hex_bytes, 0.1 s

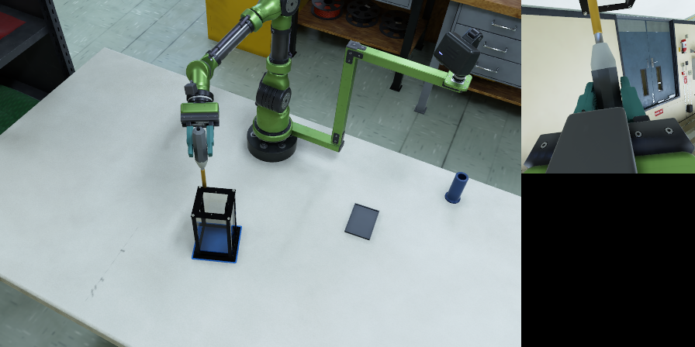R -139 983 913, 4 42 -91, 100 0 5, 37. Camera 1326, 1 76 65, 100 -1 0

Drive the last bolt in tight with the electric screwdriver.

7FF7F4806800800800B73
